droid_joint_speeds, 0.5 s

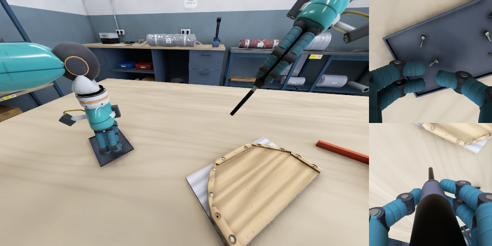R joints 79 50 -59 78 104 -80 -116, 534 -112 219, -4 43 -90, -92 33 20, 18, tips 0 -17 144, 12 20 146, -12 17 146. L joints 39 55 -42 103 61 -89 -104, 414 281 16, 0 0 -100, 86 51 1, 11, tips 0 15 130, 12 -13 130, -12 -13 131. Torso joints 486. Base. Head 12 36. Camera 194 18 298, 79 16 -59, 20 -98 0

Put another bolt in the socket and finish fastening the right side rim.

[0.00, 0.00, 0.00, 0.00, 0.00, 0.00, 0.00, 0.97, 0.000, 0.000, 0.000, 0.000, 0.000, 0.000, 0.000, 0.000, 0.000, -0.03, -0.04, -0.01, -0.06, -0.04, 0.04, 0.07, 0.91, 0.000, 0.000, 0.000, 0.000, 0.000, 0.000, 0.000, 0.000, 0.000, 0.000, 0.000, 0.000, 0.000, 0.00, 0.00]
